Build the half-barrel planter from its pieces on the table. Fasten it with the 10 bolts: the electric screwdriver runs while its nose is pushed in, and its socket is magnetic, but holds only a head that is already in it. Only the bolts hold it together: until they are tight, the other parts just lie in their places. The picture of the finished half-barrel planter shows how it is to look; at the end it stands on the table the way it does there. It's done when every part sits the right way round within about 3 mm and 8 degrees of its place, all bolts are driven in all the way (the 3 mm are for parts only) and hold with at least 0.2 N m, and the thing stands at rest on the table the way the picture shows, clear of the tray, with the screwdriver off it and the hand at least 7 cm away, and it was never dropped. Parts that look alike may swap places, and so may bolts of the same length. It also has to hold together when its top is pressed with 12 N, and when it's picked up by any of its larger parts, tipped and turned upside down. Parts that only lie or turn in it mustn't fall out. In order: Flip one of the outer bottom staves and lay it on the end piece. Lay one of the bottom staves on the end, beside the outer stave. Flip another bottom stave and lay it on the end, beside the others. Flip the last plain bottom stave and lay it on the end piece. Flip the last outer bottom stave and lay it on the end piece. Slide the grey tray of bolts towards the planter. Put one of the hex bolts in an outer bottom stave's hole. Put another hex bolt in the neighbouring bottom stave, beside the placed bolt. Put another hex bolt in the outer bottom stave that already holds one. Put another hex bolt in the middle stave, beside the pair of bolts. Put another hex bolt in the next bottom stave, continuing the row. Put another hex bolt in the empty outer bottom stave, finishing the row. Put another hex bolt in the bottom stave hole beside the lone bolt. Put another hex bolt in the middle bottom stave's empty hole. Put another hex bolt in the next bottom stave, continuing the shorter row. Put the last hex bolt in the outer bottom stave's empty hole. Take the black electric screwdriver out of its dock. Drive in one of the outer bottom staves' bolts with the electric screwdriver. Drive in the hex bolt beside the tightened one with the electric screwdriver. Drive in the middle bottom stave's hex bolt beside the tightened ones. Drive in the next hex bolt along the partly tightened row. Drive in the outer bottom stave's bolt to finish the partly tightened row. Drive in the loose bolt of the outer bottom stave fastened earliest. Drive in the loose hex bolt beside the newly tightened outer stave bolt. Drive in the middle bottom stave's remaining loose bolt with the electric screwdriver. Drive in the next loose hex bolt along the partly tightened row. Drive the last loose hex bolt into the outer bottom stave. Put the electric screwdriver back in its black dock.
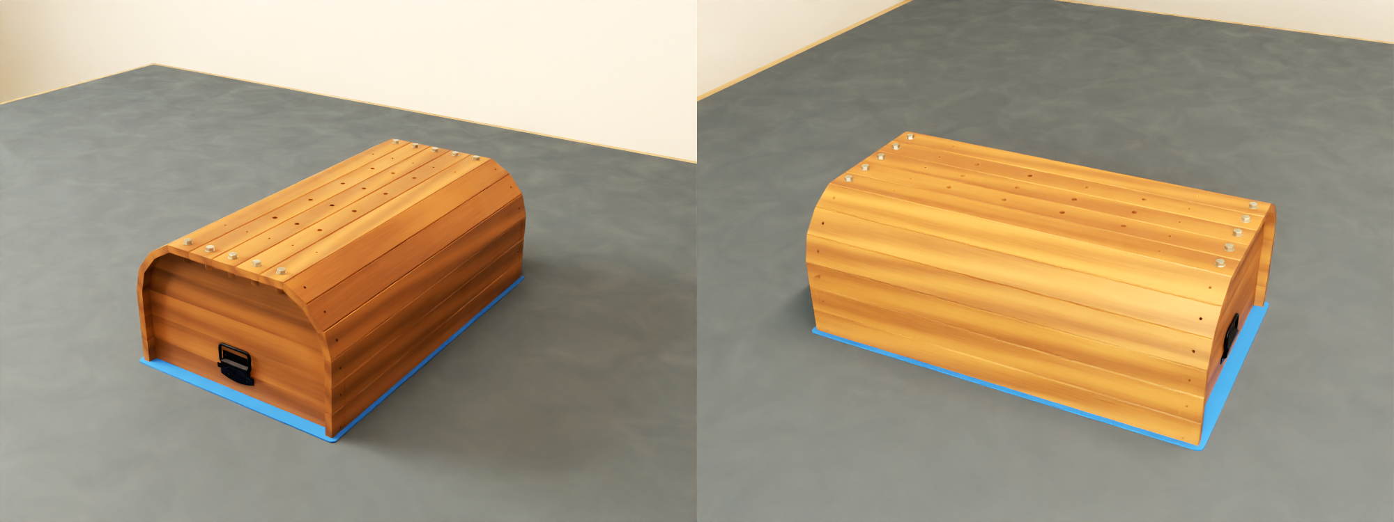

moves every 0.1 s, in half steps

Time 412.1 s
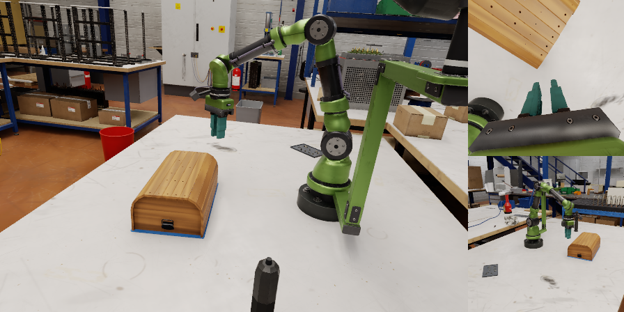C522 R492582502500600500438500578018e556494471

R546502596500532500500
R552504598500532500497
R554506596500530500500
R554508590502528500497
R556508584502528498500
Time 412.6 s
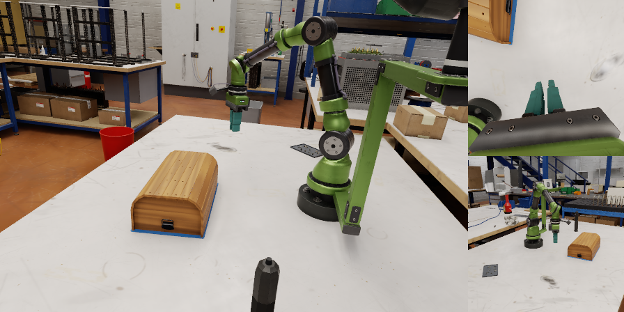C522 R506583528500600500463500593012e557494477

R560506580500528498497
R564506580500528500500
R566508580502526500503
R570510578502526500500
R574514574500526500500
